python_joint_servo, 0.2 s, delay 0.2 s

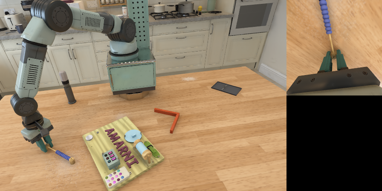R joints 40 64 -8 87 14 29 71, 381 -407 18, 0 0 -100, 81 -59 0, 19. Camera 945 -31 575, -84 8 -54, 13 99 -7
arm.servo_j([0.690, 1.125, -0.133, 1.515, 0.241, 0.515, 1.241])
arm.gripper.move(0.019)

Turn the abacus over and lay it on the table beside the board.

arm.gripper.move(0.032)
